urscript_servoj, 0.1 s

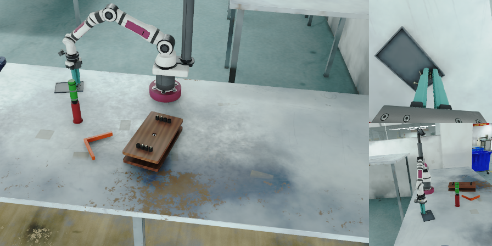R joints 91 57 75 -14 58 -167, -7 -485 17, 2 3 -100, -87 50 0, 10. Camera 1758 244 1191, -79 -6 -62, -11 99 4
servoj([1.5936, 0.9983, 1.3171, -0.2427, 1.0090, -2.9231])
rq_move(223)

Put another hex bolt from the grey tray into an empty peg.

servoj([1.5935, 1.0040, 1.3190, -0.2396, 0.9976, -2.9194])
